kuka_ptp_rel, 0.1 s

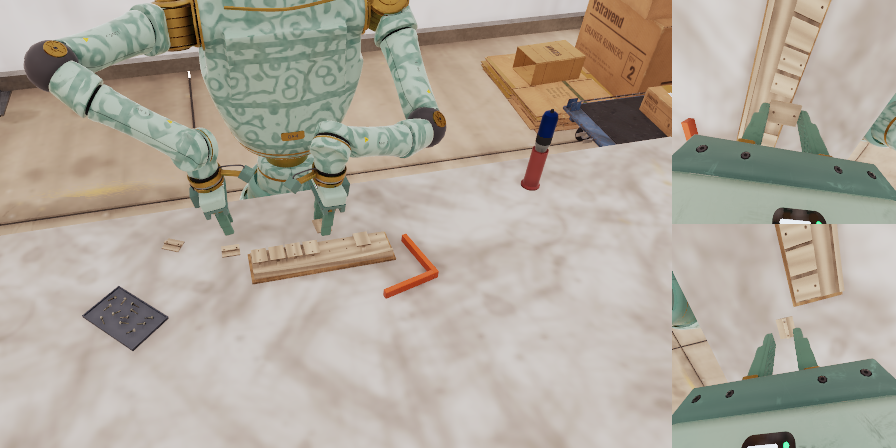R joints 115 47 -129 119 -106 60 -37, 423 -190 845, 0 19 -98, 100 -3 0, 26. L joints 62 11 -59 96 104 -133 33, 465 11 847, -1 -11 -99, -99 -11 2, 40. Torso joints 272. Base. Camera 1365 -165 1711, -71 16 -69, 22 98 0

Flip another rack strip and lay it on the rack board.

R: PTP_REL {A1 -1.31, A2 -0.29, A3 0.48, A4 -0.22, A5 -3.06, A6 2.85, A7 0.29}
L: PTP_REL {A1 -1.00, A2 -0.95, A3 -0.13, A4 -1.65, A5 -2.18, A6 0.06, A7 -2.18}
L: GRIP(30.0)
SET_torso({t1 -0.9})
